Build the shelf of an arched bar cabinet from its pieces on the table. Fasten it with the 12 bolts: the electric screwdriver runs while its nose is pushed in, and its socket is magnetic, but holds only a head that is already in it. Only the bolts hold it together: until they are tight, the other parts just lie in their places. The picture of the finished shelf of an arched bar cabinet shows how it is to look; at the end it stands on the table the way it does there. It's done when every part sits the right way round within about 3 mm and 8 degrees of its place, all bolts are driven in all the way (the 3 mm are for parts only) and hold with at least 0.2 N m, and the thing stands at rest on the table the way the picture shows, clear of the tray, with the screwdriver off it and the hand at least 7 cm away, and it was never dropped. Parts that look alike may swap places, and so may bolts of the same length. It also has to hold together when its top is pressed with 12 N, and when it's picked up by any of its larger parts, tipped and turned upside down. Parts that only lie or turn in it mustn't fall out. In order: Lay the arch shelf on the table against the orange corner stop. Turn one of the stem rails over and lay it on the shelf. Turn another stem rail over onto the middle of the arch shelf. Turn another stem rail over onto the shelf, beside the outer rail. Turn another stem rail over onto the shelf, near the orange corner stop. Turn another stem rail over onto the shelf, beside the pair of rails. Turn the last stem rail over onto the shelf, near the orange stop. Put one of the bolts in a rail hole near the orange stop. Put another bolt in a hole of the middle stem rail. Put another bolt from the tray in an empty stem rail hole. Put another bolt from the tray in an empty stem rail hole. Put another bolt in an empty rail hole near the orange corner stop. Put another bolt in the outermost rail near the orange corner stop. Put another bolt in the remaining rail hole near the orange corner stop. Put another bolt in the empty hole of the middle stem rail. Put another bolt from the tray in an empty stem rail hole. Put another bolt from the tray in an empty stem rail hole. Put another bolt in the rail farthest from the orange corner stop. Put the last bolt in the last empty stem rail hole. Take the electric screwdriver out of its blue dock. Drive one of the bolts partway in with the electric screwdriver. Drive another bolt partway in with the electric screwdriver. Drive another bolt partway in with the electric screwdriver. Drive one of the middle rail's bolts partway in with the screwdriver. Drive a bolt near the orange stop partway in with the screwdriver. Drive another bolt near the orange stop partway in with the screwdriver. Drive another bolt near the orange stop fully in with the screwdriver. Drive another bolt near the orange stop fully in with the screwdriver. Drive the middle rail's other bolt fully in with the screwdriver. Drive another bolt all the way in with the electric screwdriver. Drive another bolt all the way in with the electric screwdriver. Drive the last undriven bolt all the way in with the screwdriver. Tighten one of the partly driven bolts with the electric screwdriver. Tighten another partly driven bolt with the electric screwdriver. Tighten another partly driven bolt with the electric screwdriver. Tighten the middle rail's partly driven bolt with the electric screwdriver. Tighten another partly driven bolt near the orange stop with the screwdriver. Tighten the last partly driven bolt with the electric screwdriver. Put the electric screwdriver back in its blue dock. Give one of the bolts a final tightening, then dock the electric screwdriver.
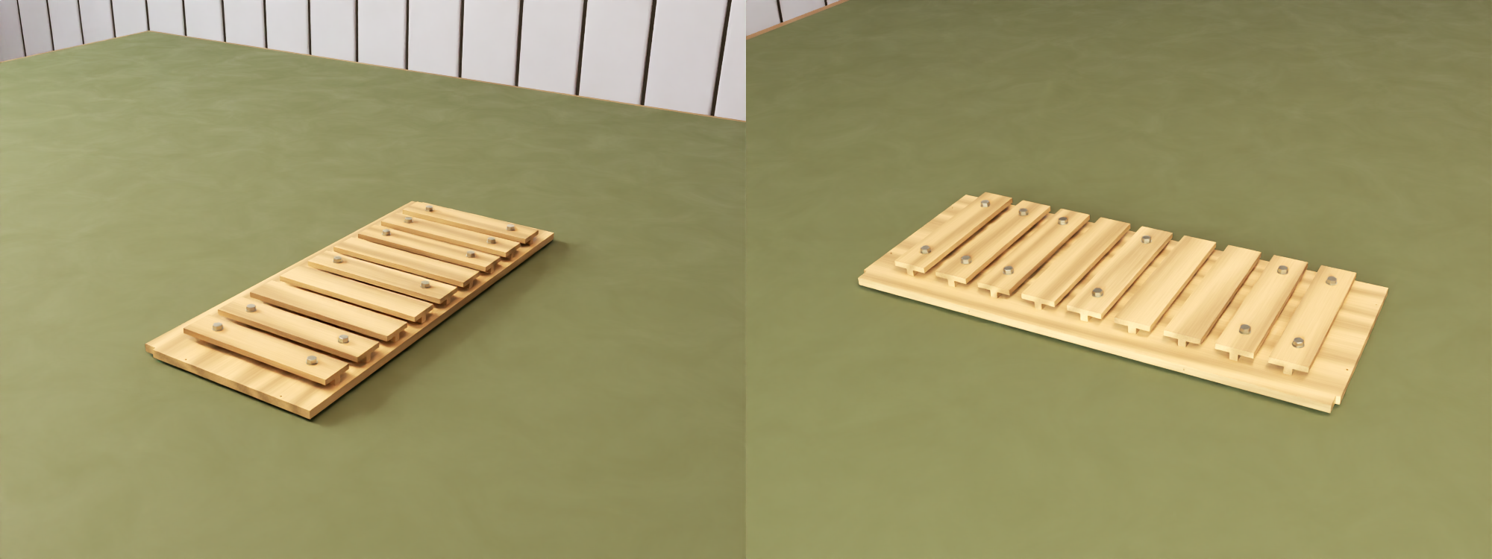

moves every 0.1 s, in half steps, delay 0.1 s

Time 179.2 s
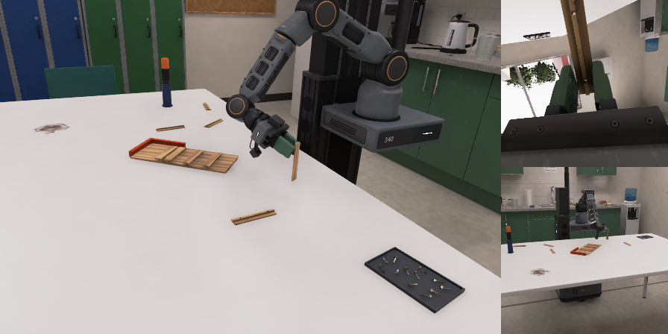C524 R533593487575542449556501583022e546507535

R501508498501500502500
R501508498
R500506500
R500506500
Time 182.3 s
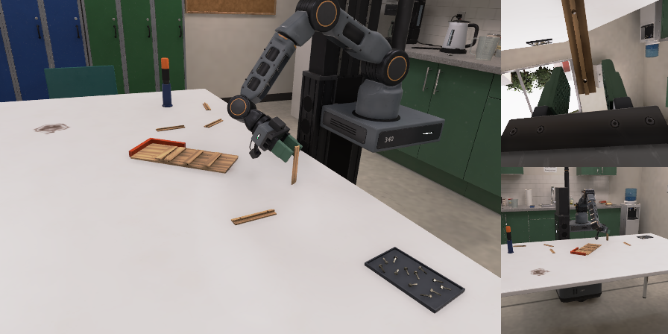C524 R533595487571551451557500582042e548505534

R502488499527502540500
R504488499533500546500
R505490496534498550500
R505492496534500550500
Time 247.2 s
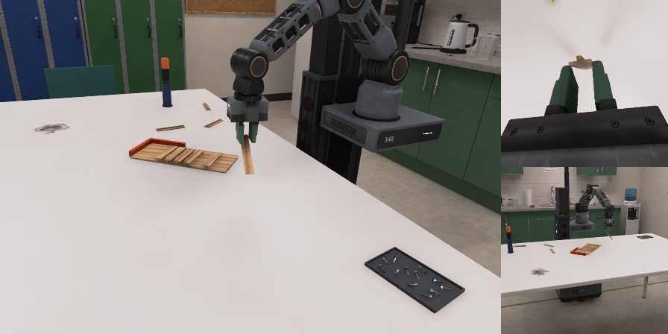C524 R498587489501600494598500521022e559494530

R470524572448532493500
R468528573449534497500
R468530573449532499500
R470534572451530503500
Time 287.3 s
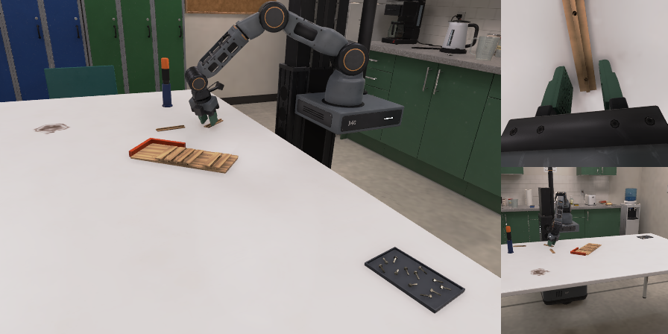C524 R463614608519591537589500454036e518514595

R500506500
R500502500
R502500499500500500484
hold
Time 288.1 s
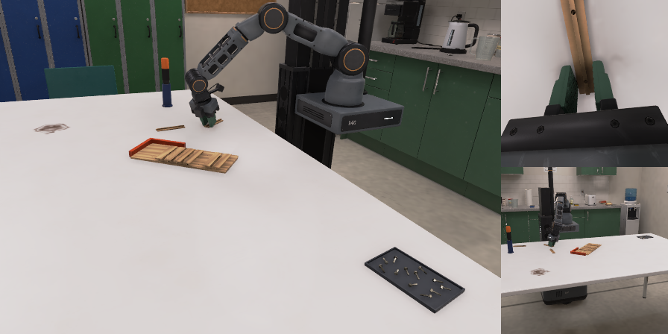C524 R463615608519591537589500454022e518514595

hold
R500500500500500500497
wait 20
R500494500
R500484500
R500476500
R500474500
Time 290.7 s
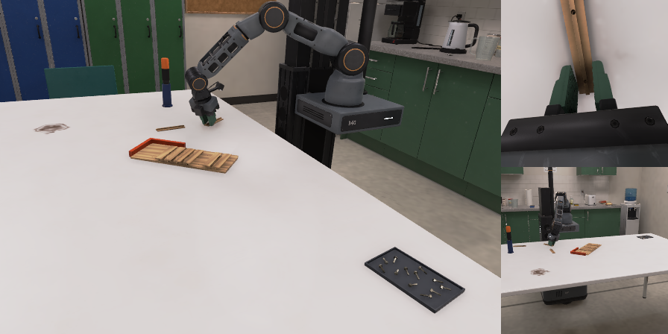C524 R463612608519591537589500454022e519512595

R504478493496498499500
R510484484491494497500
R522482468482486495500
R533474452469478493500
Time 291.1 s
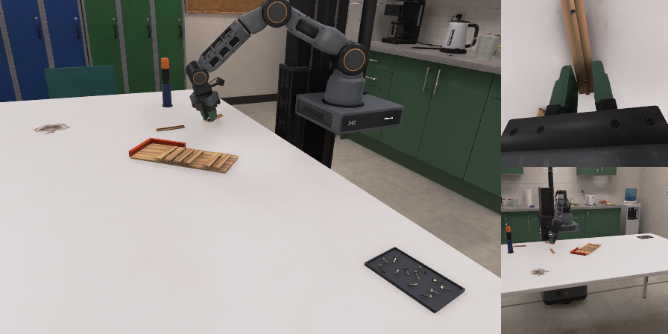C524 R465608604519593531591495459022e522507595

R543466441459472490500
R548462433452468486500
R552462430447466485500
R552464432445464485500
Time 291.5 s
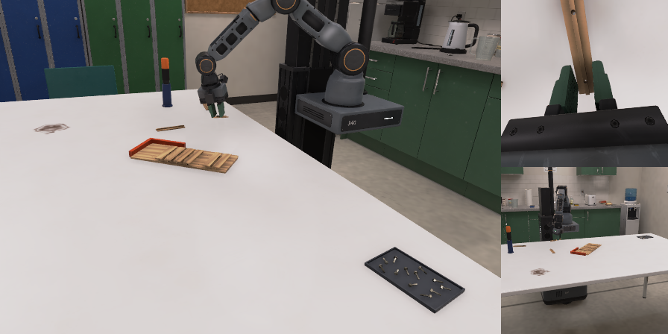C524 R476600590523597503596477486022e529497595

R552466438445464485500
R549470441445464485500
R548474445445464485500
R545476449445464485500
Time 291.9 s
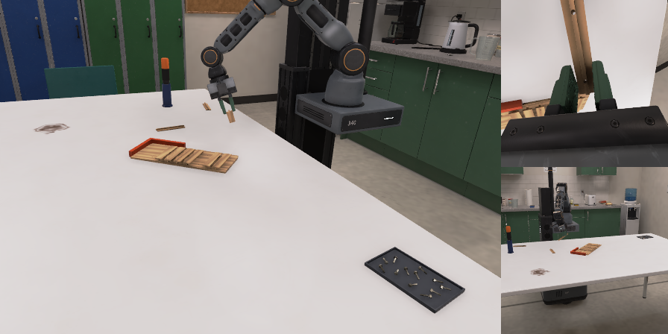C524 R486593577536589474592469523022e532493596

R542478454445464485500
R541482456445464485500
R537486457445464485500
R533490458445464485500
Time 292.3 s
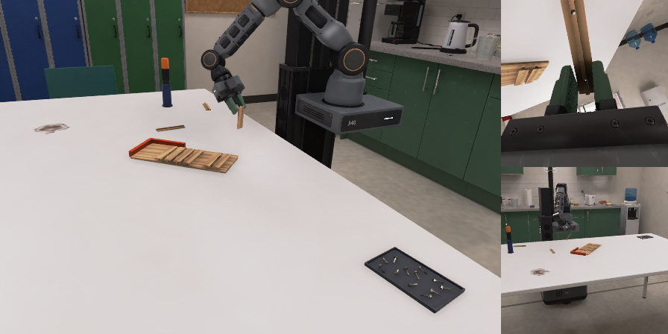C524 R495589567555570454578477558022e530496596

R530494461448466487500
R527498465452468487500
R520508471461474489500
R513516479472482492500
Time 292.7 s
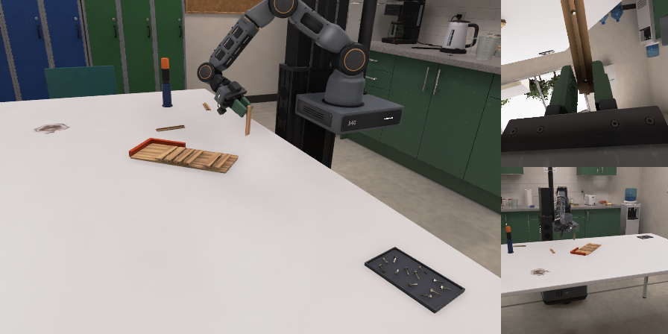C524 R501589560572547448560496580022e524504593

R507520489484490496500
R503522497
R502516499
hold
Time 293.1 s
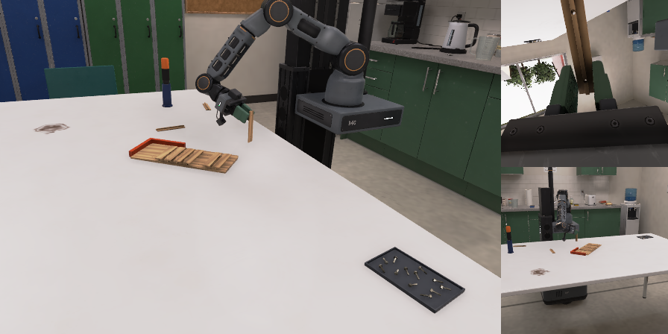C524 R502593558575542449556501583022e521509592

hold
hold
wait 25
R500504500
R500508500501500502500
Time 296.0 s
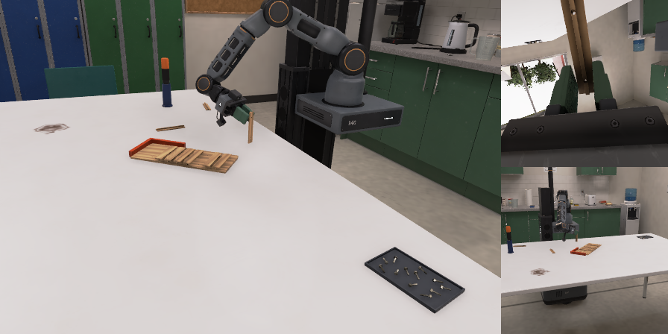C524 R502593558575542449557500582022e521509592

R500508500
R502506499
R500506500
R500506500
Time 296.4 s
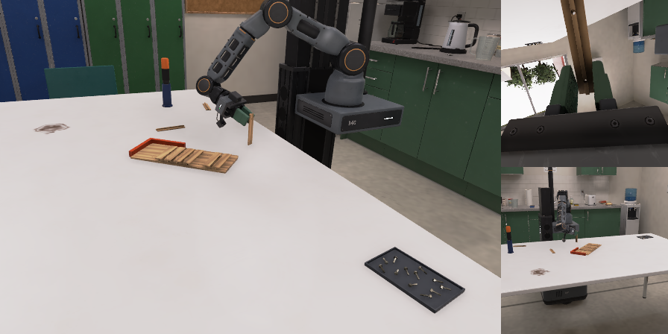C524 R502595558574543449557501582022e521510592

R500504500
R500504500
hold
R500500500
hold
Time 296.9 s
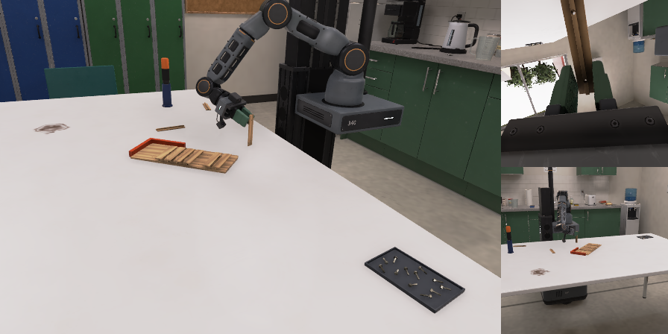C524 R502595558574543449557501582022e520510592

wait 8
R500500500500500500520
hold
hold
hold
hold
hold
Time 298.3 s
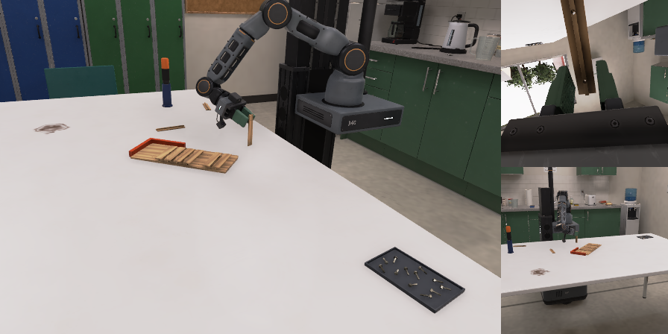C524 R502595558574543449557501582039e520510592

hold
hold
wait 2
R500498500503500503500
R500498500507500508500
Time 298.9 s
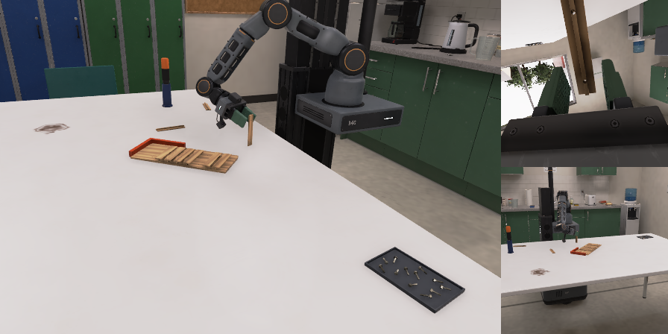C524 R502595558574544449557500582042e521510592

R502496499512500517500
R502492499519498528500
R502488499526498538500
R501488498531500547500
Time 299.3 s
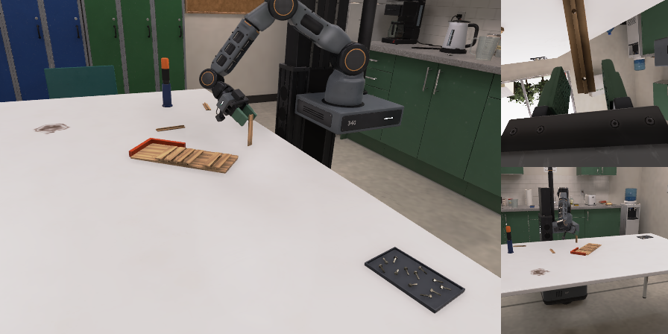C524 R502594558563564457556500583042e527500590

R503490497534500550500
R505490496534500550500
R505492496534500550500
R505494496534500550500
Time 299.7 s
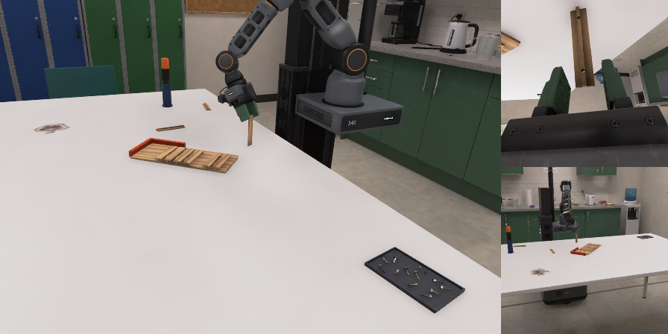C524 R503592557533591477556500583042e542485587

R507496496536500550500
R509498495537500551500
R509502495534500550500
R506504494531500547500
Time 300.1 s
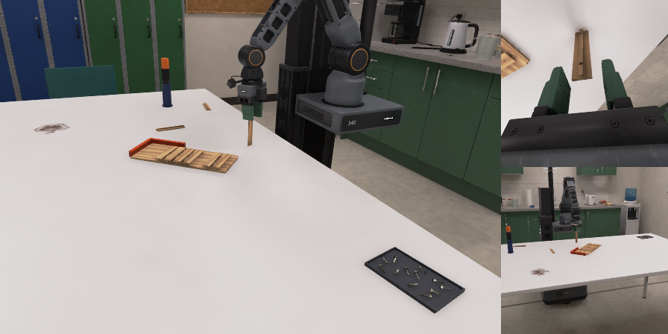C524 R505592557496600503556500583042e555478582

R506506494531500545500
R507508496531500547500
R505508496531500547500
R501508498530500543500
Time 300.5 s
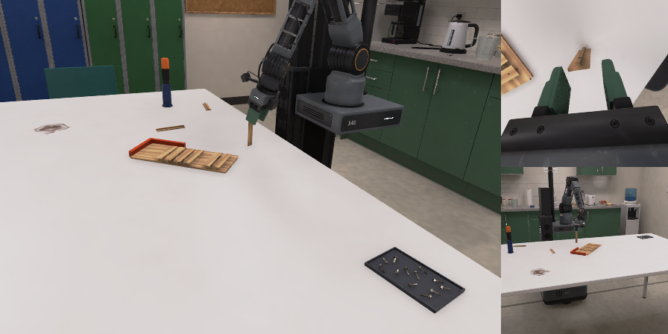C524 R507594556464590525556500583042e560478575

R499508498524500539500
R500506500517500528500
R500502500510502518500
R500500500505502509500
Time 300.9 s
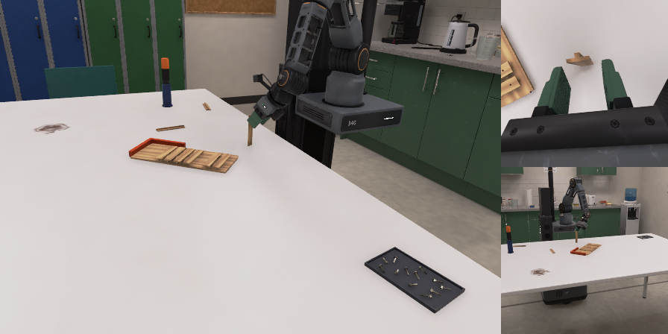C524 R507595555446575537557500582042e560482567

hold
hold
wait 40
R498500501
R496500499500504500500
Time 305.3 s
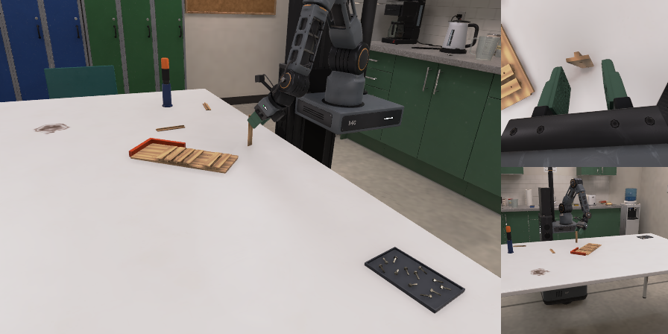C524 R507595555445575538557500582042e560482566

R494500500500506500500
R494500502500506500500
hold
R500500500500502500500
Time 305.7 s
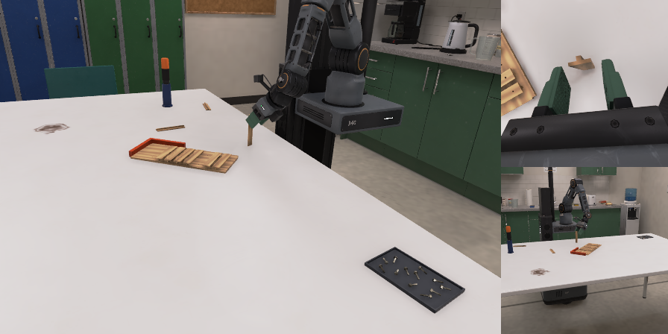C524 R506595556446575540560501580042e559483566

R499500498500500500478
hold
hold
hold
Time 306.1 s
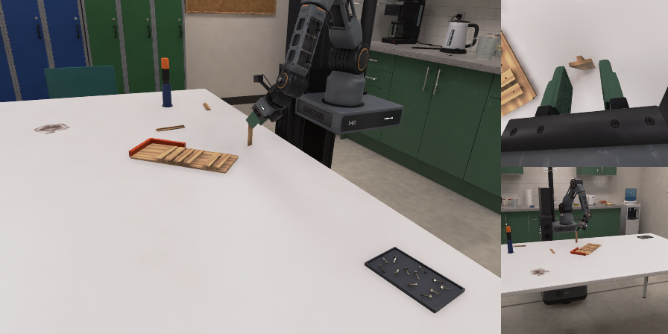C524 R506595555447575540560501580027e559483566

hold
hold
hold
R500500500500500500497
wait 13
R500494500
R500484500
R500478500
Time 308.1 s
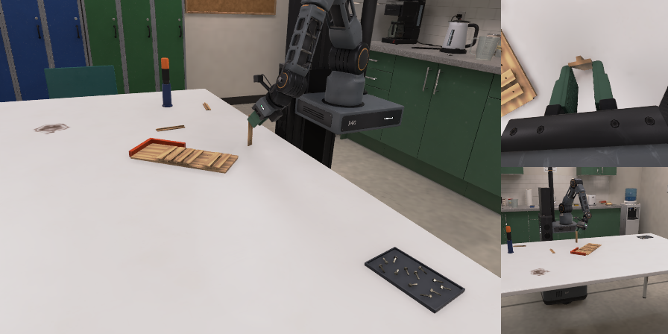C524 R506594555446575540560500580022e560482567

R501476502
R498478499499502498500
R490484495493506498500
R474486491484510496500
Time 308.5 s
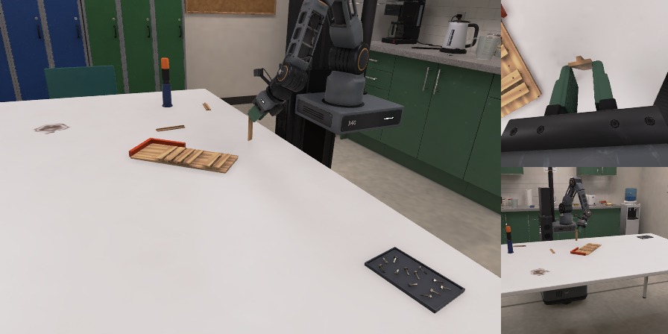C524 R505590555448575539561501579022e561480570

R458480486474516491500
R444476480462522486500
R430478476455528484500
R421486474451530484500
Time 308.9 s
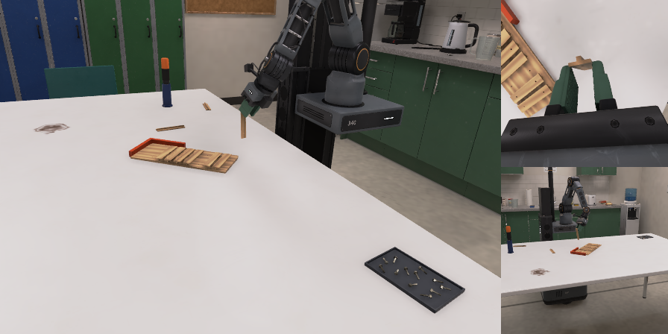C524 R495585551458587528572513568022e558479575

R416498473449530482500
R417508475447530485500
R418514477447530485500
R418520477449530484500
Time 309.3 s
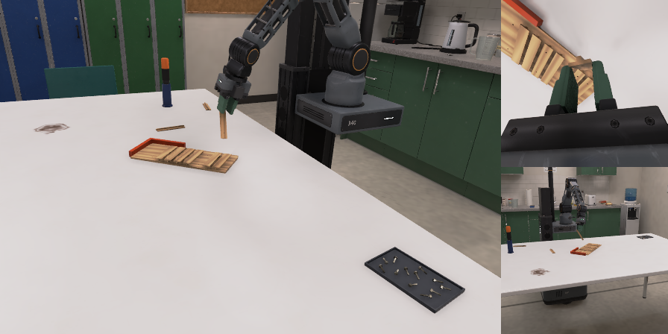C524 R477585546473596500587524543022e546484579

R416524478449530484500
R416528480449530482500
R419530481449530482500
R419534481447530483500
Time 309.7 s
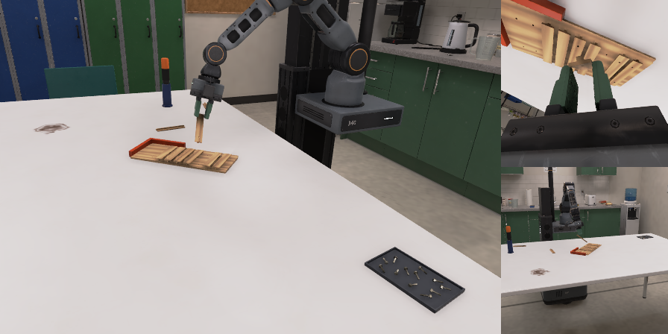C524 R458590541482593468597523512022e531497582

R417538482447530483500
R420540485449530484500
R428538484454526485500
R441536487460522487500
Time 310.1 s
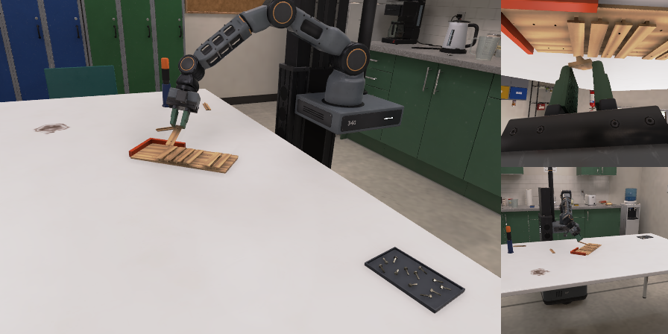C524 R440597538482577439598510484022e519517585

R460536491472516492500
R479532494484510495500
R493526496
R499518498
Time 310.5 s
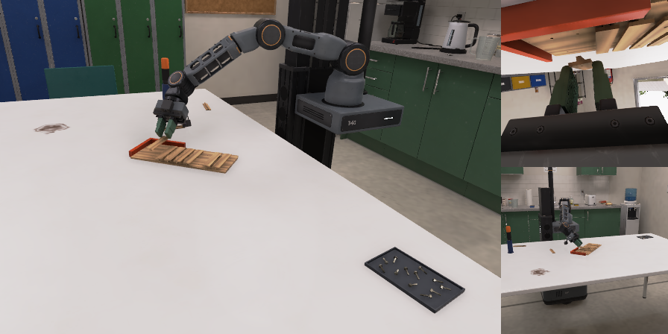C524 R432604536479567428596500473022e515529587

R501510498
hold
R502500499
hold
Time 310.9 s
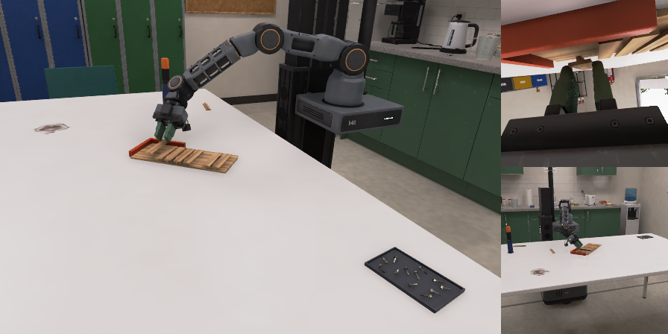C524 R432606536479567428596500473022e515530587

hold
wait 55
R500502500
R500508500502502499500
R498512501504502499500
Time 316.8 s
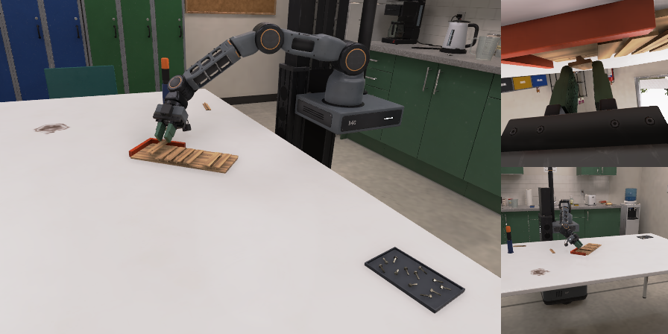C524 R432606536479567429596500472022e515530586

R500514500
R500512500502500499500
hold
R500502500
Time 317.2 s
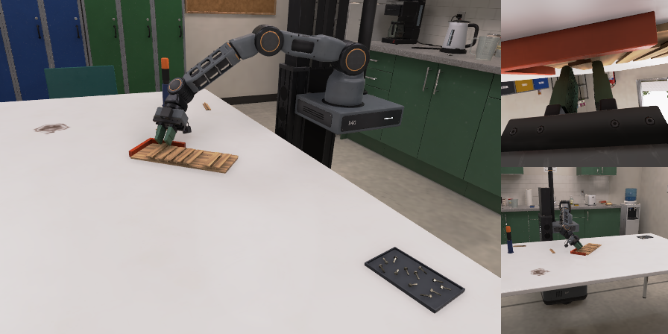C524 R432609536479568430596500472022e514532586

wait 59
R500500500500500500505
hold
hold
hold
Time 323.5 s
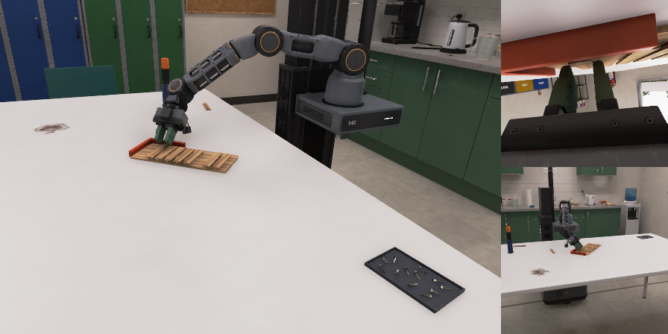C524 R432609536479568430596500472027e514532586

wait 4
R500498500
R500492500
R500486500
R500482500
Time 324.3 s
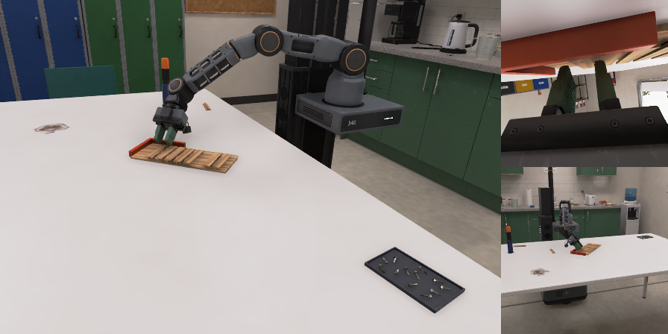C524 R432608536479568430596500472027e515531586

R500486500
R500492500
hold
hold
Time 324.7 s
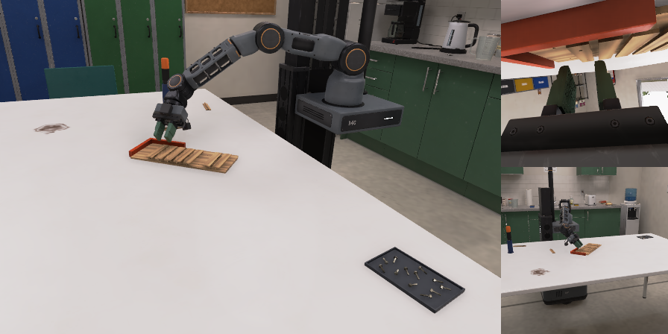C524 R432605536479568430596500472027e515529586

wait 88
R499498504502498501500
R499496511504492505509
R498492521507482510500
R499490536514470517500
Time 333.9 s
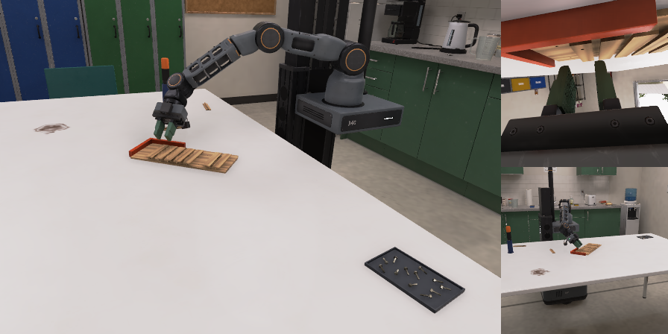C524 R432605539481570431598505478027e515529587

R498486547520460523500
R496484556521454529500
R497486557524452530500
R496492556524450530500
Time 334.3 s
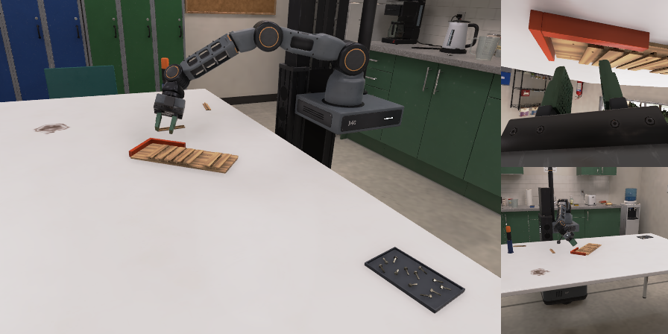C524 R431602550488577438596526513036e514528592

R494496556524450530500
R496502556524450530500
R498502555524450530500
R497502553524450530500
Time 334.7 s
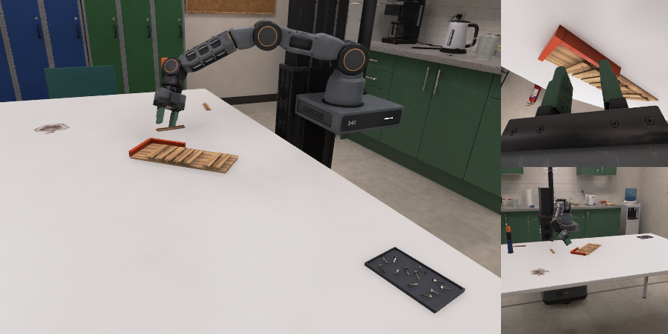C524 R430601562490585448575540553036e514528595

R499502552524452530500
R499502552524452530500
R501502552526450530500
R503504549526450530500
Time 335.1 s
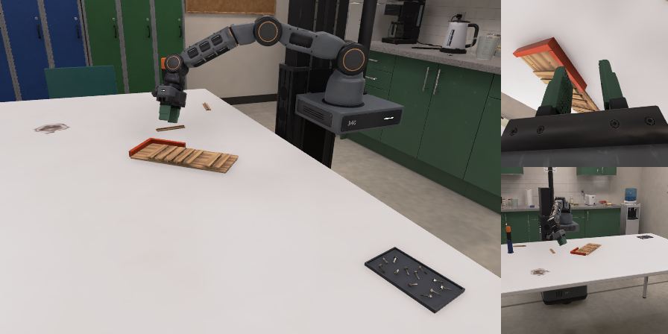C524 R430602574487591460539541582036e515523598

R505504549524450530500
R503502551524450530500
R505502551524450530500
R506504548524450530500
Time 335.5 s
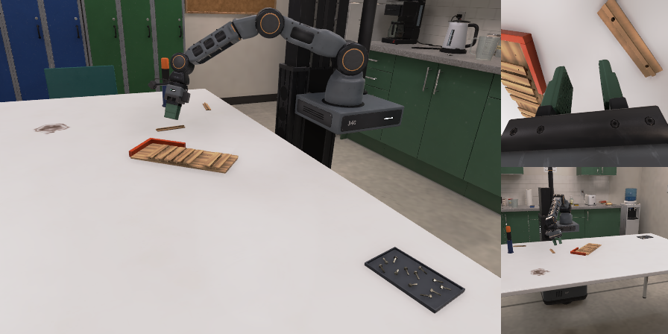C524 R431603585478593471497529596036e517517601

R508506548524452530500
R508506546523452528500
R509506541522458525500
R506504534517468520500
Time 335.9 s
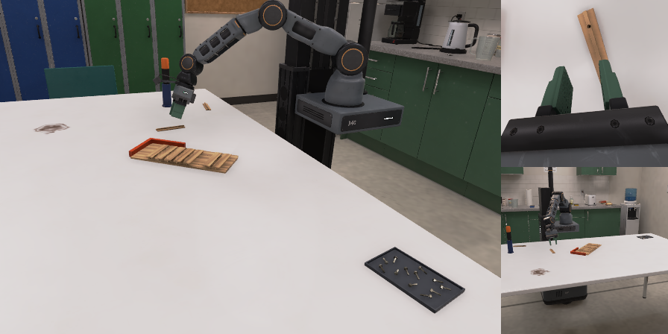C524 R433604595467592477459508591036e519511604

R505510522510478514500
R504518511506488506500
R501518504
hold
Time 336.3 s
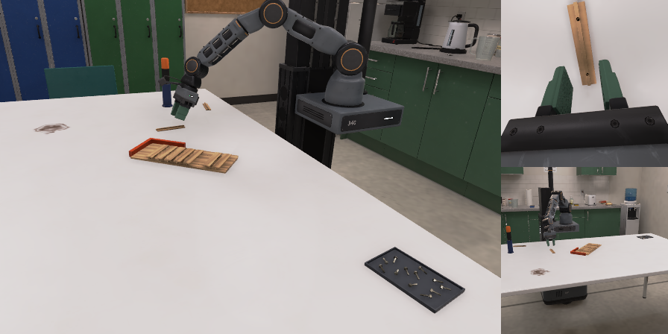C524 R433607598464591478449501586036e519511605

R500500500501500502500
hold
hold
hold
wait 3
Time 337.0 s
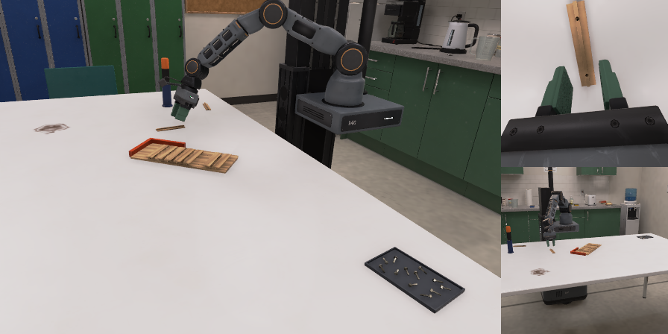C524 R433607598463591479449500586036e520511605

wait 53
R500502500
R500508500
R502516499
R502524499
R502526499
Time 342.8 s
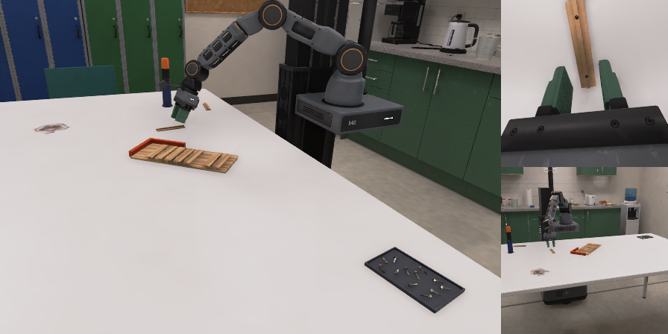C524 R434611598463591479450500586036e519513605

R500522500
R500516500
R500510500
R500504500
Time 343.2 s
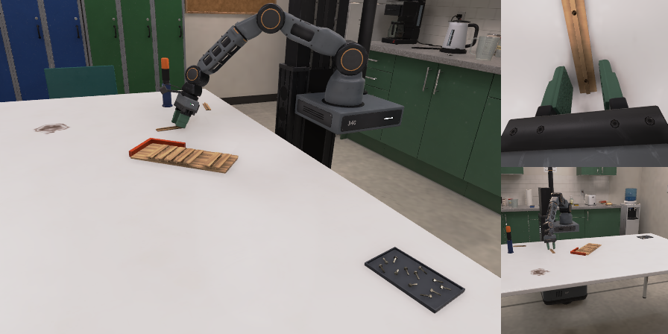C524 R434615598463591479449500586036e518515605

hold
R500500500500500500484
hold
hold
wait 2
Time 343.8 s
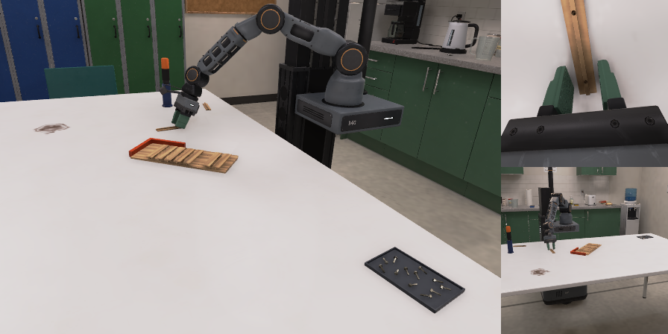C524 R433615598463591479449500586024e518516605

hold
hold
R502500499500500500497
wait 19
R500494500
R500484500
